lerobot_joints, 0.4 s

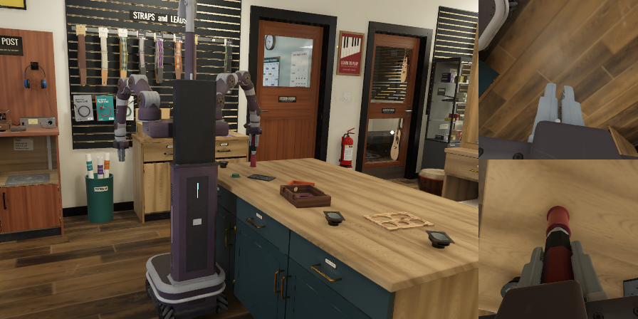R joints 63 42 27 81 0 30 -3, 260 -575 156, 0 0 -100, -86 -51 0, 31. L joints 13 54 30 77 5 19 105, 463 275 60, 1 -2 -100, 84 55 -1, 8. Torso joints 792. Base. Camera -2029 662 554, 88 -43 -19, -44 -90 3
{"right_j1.pos": 62.9, "right_j2.pos": 42.2, "right_j3.pos": 26.6, "right_j4.pos": 81.2, "right_j5.pos": 0.2, "right_j6.pos": 29.9, "right_j7.pos": -3.5, "right_grip.pos": 33, "left_j1.pos": 13.1, "left_j2.pos": 54.5, "left_j3.pos": 29.7, "left_j4.pos": 77.2, "left_j5.pos": 5.3, "left_j6.pos": 18.5, "left_j7.pos": 105.5, "left_grip.pos": 8, "t1.pos": 792.3, "forward.pos": 0.0, "left.pos": 0.0, "turn_left.pos": 0.0}

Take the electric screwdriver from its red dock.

{"right_j1.pos": 62.9, "right_j2.pos": 35.1, "right_j3.pos": 24.7, "right_j4.pos": 84.6, "right_j5.pos": 0.2, "right_j6.pos": 35.5, "right_j7.pos": -3.5, "right_grip.pos": 0, "left_j1.pos": 17.9, "left_j2.pos": 51.7, "left_j3.pos": 30.5, "left_j4.pos": 74.2, "left_j5.pos": 24.7, "left_j6.pos": 29.1, "left_j7.pos": 70.9, "left_grip.pos": 9, "t1.pos": 792.5, "forward.pos": -0.1, "left.pos": 0.1, "turn_left.pos": 0.0}
